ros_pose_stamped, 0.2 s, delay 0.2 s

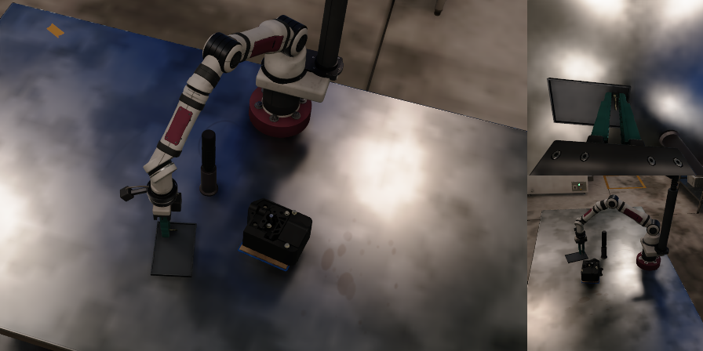R 460 -156 15, 0 0 -100, -96 -27 0, 13. Camera 1371 277 1568, -59 -13 -80, -29 96 5
pose: {position: {x: 0.4596, y: -0.1565, z: 0.0151}, orientation: {x: -0.798, y: 0.603, z: 0.001, w: 0.000}}
gripper: {position: 0.0129}

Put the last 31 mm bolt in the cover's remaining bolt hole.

pose: {position: {x: 0.4598, y: -0.1571, z: 0.0150}, orientation: {x: -0.803, y: 0.597, z: 0.005, w: 0.005}}
gripper: {position: 0.0256}
